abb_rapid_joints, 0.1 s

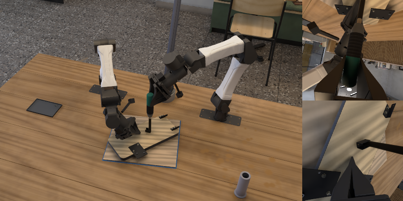R joints 28 21 108 35 55 29, 326 -28 41, -6 61 -79, -6 79 61, 0. L joints 49 -19 118 23 89 0, 300 20 208, 54 -65 -53, 76 64 -1, 30. Camera 1355 363 1150, -73 -24 -64, -32 95 1
T_ROB_R: MoveAbsJ [28.1,20.9,107.6,35.3,55.5,28.8], vmax, fine, tool0;
T_ROB_R: g_MoveTo 0.0;
T_ROB_L: MoveAbsJ [49.0,-19.0,118.0,23.1,89.1,-0.1], vmax, fine, tool0;
T_ROB_L: g_MoveTo 29.6;

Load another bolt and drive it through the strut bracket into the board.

T_ROB_L: MoveAbsJ [49.0,-19.0,118.5,22.7,89.1,-0.1], vmax, fine, tool0;
T_ROB_L: g_MoveTo 19.6;
